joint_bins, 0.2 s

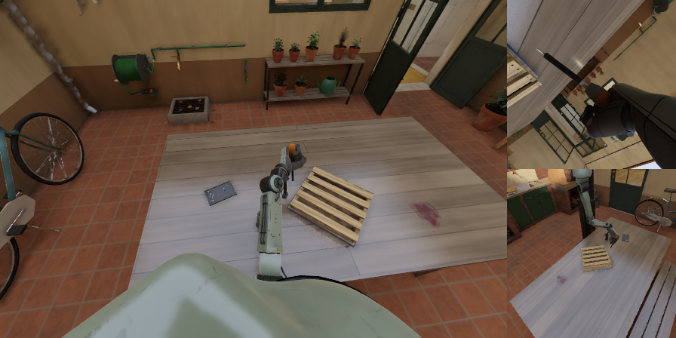R joints -46 11 98 -54 -37 -52, 651 361 238, 94 -33 7, 33 92 -22, 0, tips 44 76 123, 27 49 78, 7 48 77, -13 45 71. Torso joints 629. Base. Head 50 50. Camera 80 60 845, 41 49 -77, 76 -64 0

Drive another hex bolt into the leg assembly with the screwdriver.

144 129 128 133 135 139 0 128 128 128 128 128 128 128 128 128 128 128 128 128 128 128 128 128 128
